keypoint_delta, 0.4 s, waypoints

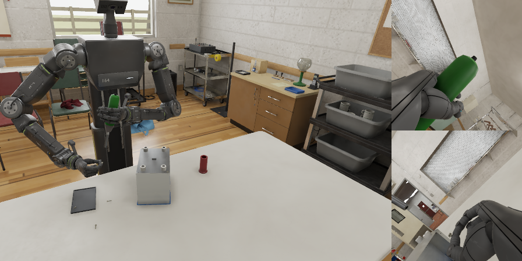R -358 624 903, 98 0 22, 22 0 -98, 0, tips 15 34 90, 17 44 91, 5 38 53, -8 36 47, -18 35 43. L -339 369 900, -79 -35 -51, -58 15 80, 0, tips 14 -45 102, 17 -65 105, 4 -38 104, -10 -50 102, -23 -50 91. Base. Camera 791, 2 44 90, 100 -5 0

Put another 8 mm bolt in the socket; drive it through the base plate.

R500499499499503502499502502t500504498i500495497m500500500r500499501l500500500 L501499499498502502498502501t499474485i500507500m501512493r500500500l500501499 B500499500
